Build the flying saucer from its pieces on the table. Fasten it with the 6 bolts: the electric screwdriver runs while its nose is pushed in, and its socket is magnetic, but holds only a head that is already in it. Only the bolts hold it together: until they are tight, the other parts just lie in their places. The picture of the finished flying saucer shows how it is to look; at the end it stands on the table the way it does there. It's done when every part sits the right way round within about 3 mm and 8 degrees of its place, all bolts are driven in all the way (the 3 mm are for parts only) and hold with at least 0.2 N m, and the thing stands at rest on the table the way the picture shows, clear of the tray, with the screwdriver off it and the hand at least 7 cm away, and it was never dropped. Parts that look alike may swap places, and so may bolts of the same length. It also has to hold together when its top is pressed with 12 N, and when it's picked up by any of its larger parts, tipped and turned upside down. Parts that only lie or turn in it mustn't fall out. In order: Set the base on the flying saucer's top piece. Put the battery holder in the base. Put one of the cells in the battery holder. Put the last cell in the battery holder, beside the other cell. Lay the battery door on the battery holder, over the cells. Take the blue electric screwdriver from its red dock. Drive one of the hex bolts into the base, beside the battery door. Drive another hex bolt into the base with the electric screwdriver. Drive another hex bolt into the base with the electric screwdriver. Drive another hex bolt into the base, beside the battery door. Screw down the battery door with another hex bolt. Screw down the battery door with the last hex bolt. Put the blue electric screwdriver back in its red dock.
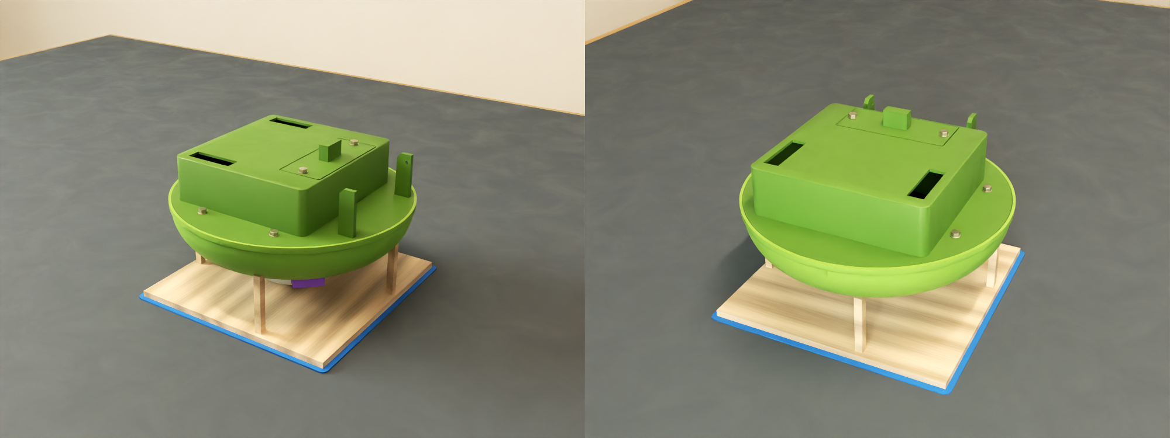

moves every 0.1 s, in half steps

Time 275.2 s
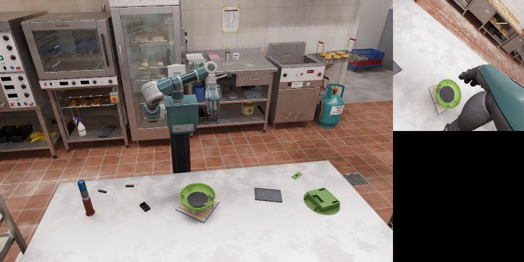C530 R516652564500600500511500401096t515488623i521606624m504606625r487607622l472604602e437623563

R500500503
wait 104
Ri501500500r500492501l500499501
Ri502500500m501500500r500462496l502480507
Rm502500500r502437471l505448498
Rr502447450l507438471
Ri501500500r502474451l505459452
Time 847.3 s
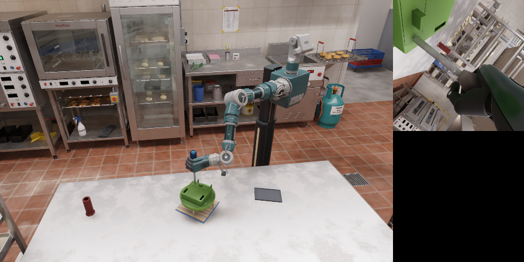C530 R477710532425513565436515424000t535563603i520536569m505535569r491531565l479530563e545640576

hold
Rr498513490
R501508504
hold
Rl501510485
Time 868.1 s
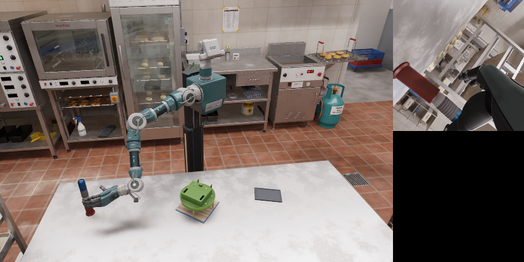C530 R362734496409511539463515409096t515488623i521604625m504607625r488606622l472602603e412664559

done
